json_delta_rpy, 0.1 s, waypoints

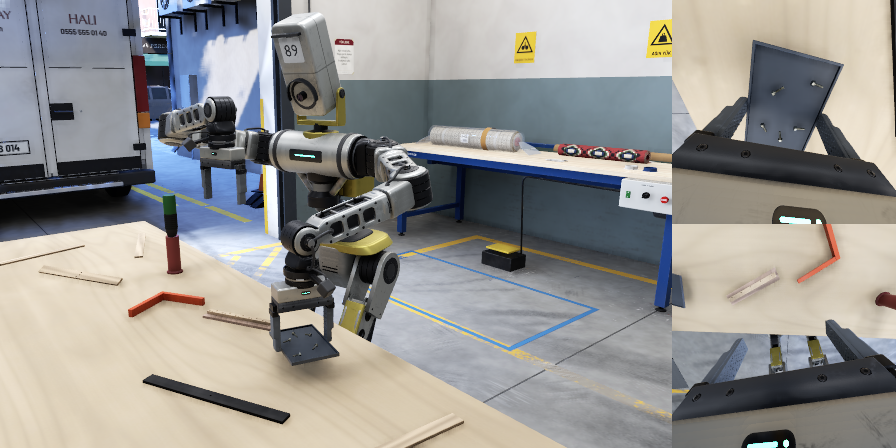R 405 -12 1044, 1 0 -100, 0 -100 0, 110. L 534 345 816, 0 0 -100, 87 -49 0, 96. Base. Camera 1305 1023 1306, -77 -59 -24, -61 79 -1

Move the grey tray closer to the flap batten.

{"right": {"position": {"x": -0.4, "y": -0.3, "z": -0.1}, "rotation": {"roll": 0.0, "pitch": 0.1, "yaw": 0.2}}, "left": {"position": {"x": 0.0, "y": -1.7, "z": -17.2}, "rotation": {"roll": 0.1, "pitch": 0.0, "yaw": -0.3}, "grip": 0.78}, "base": {"forward": -0.4, "left": 0.0, "turn_left": 0.0}}
